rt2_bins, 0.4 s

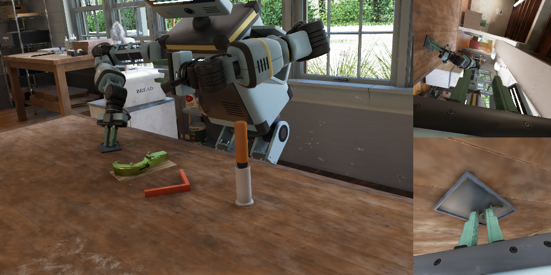R 444 -249 778, 45 25 -86, -48 88 0, 15. L 534 224 1103, -2 -100 0, 0 0 100, 38. Base. Camera 1262 1144 1264, -67 -68 -30, -70 71 -7

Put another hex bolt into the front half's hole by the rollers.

0 128 128 128 127 129 128 254 128 128 128 128 128 128 167 128 128 128
